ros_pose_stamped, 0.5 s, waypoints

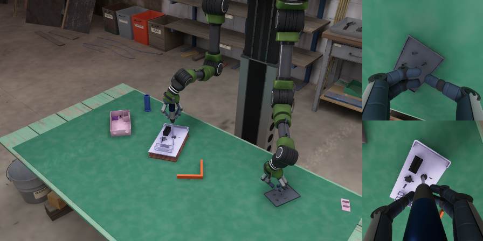R 473 -191 189, -1 1 -100, -87 50 1, 26, tips 0 -21 144, 12 22 146, -12 21 146. L 449 460 44, -13 16 -98, 9 -98 -17, 6, tips 0 12 129, 12 -11 131, -12 -11 131. Base. Camera 1633 964 1231, -61 -57 -55, -68 73 -1
right_pose: {position: {x: 0.4734, y: -0.1911, z: 0.1886}, orientation: {x: 0.502, y: -0.865, z: -0.004, w: 0.001}}
right_gripper: {position: 0.0257}
right_thumb: {thumb_x: 0.0000, thumb_y: -0.0212, thumb_z: 0.1441}
right_index: {index_x: 0.0115, index_y: 0.0221, index_z: 0.1460}
right_middle: {middle_x: -0.0115, middle_y: 0.0211, middle_z: 0.1457}
left_pose: {position: {x: 0.4493, y: 0.4601, z: 0.0443}, orientation: {x: -0.993, y: -0.051, z: 0.061, w: 0.083}}
left_gripper: {position: 0.0060}
left_thumb: {thumb_x: 0.0000, thumb_y: 0.0123, thumb_z: 0.1295}
left_index: {index_x: 0.0115, index_y: -0.0109, index_z: 0.1307}
left_middle: {middle_x: -0.0115, middle_y: -0.0107, middle_z: 0.1306}
base: {forward: 0.0000, left: 0.0000, turn_left: 0.000}

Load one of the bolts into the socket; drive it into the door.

right_pose: {position: {x: 0.4700, y: -0.1901, z: 0.1881}, orientation: {x: 0.502, y: -0.865, z: -0.003, w: 0.001}}
right_gripper: {position: 0.0110}
right_thumb: {thumb_x: 0.0000, thumb_y: -0.0026, thumb_z: 0.1364}
right_index: {index_x: 0.0115, index_y: 0.0050, index_z: 0.1394}
right_middle: {middle_x: -0.0115, middle_y: 0.0069, middle_z: 0.1408}
left_pose: {position: {x: 0.4494, y: 0.4601, z: 0.0444}, orientation: {x: -0.993, y: -0.051, z: 0.061, w: 0.083}}
left_gripper: {position: 0.0058}
left_thumb: {thumb_x: 0.0000, thumb_y: 0.0122, thumb_z: 0.1295}
left_index: {index_x: 0.0115, index_y: -0.0112, index_z: 0.1308}
left_middle: {middle_x: -0.0115, middle_y: -0.0102, middle_z: 0.1302}
base: {forward: 0.0001, left: -0.0001, turn_left: 0.000}
